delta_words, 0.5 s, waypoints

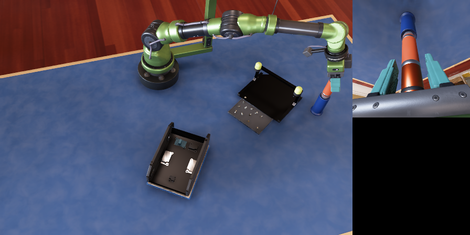R 555 911 785, 33 94 -10, 29 0 96, 52. Camera 1086, 0 82 57, 100 0 0

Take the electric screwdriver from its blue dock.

R up 1 tipaway 0 close 52
